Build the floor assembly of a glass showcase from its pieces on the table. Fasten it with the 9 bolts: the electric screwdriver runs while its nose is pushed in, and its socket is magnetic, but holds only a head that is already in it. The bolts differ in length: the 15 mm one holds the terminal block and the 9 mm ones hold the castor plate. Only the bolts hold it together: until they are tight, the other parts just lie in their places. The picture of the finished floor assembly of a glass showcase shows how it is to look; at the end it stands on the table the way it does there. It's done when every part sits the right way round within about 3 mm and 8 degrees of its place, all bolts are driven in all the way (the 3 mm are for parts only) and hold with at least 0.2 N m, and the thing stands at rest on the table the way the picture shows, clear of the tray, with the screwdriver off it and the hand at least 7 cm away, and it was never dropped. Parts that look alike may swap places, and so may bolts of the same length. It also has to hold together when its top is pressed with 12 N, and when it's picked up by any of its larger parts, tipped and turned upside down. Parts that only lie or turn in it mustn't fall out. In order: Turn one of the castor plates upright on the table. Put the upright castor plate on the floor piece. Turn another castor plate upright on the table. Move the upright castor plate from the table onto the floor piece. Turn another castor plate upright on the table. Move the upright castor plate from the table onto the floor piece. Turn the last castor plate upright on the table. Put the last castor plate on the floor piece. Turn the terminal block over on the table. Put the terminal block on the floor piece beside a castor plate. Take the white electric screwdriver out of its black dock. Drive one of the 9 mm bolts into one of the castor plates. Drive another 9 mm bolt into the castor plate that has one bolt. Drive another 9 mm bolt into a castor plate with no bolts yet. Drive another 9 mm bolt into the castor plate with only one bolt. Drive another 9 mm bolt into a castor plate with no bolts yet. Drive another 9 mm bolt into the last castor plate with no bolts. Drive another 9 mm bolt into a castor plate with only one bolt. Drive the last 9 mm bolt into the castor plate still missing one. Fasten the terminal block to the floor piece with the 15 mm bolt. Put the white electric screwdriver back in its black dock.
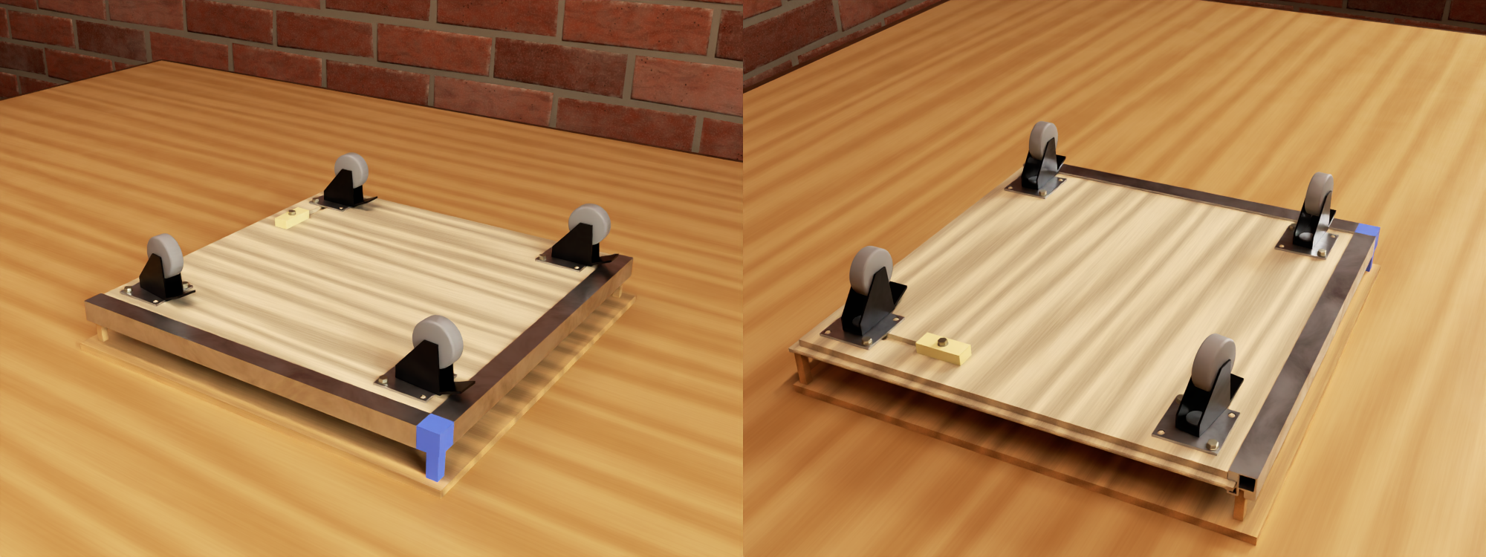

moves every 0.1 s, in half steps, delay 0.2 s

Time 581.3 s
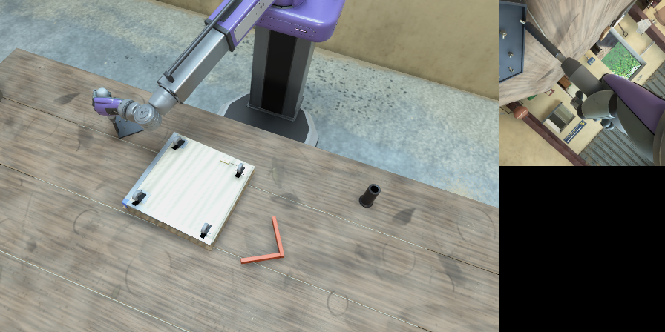C558 R391737467456504590412517456000t535564602i519532574m506529574r492526569l480527571e452718454

hold
hold
R500498502500500500500
Rr500503484
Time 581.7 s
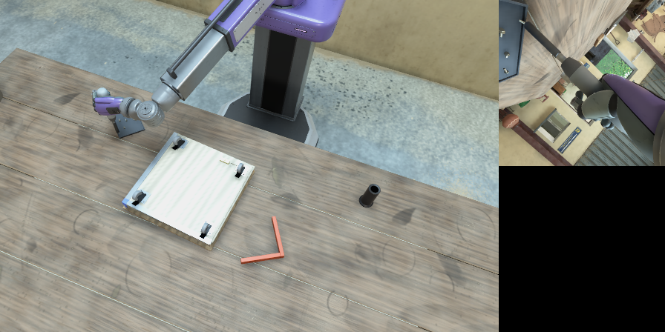C558 R390737467451504587414517451000t535564602i519532574m506529574r492526569l480527571e453718455

hold
hold
hold
hold
Rr499503484
